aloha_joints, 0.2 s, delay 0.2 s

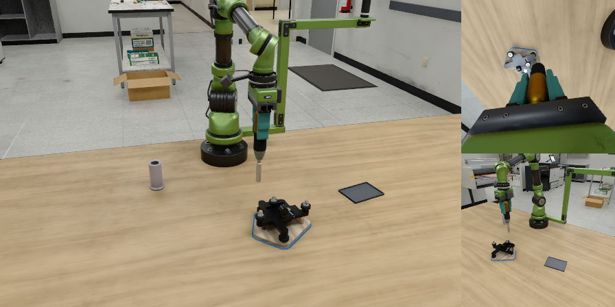R joints 23 5 27 101 -29 89 -109, 360 15 1009, -1 0 -100, -100 4 1, 34. Camera 1237 -277 1404, -87 21 -45, 24 97 0
[0.394, 0.095, 0.470, 1.755, -0.505, 1.551, -1.901, 0.36]

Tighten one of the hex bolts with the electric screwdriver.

[0.204, 0.337, 0.539, 1.481, -0.668, 1.635, -1.801, 0.00]
